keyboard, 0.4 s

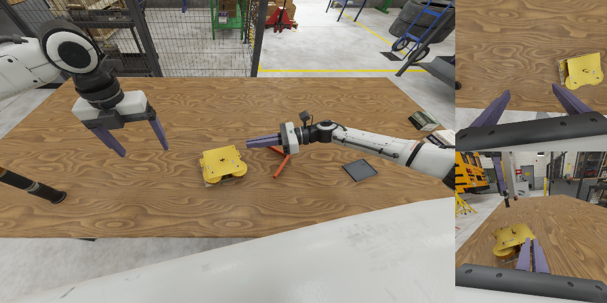R 85 469 379, -93 35 8, 16 19 97, 6. L -243 359 273, 0 100 0, 98 0 20, 110. Base. Head -12 54. Camera 568, 0 81 59, 100 0 0

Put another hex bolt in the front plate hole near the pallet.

R> a48 f2 w6 i10 q4 j7 x6
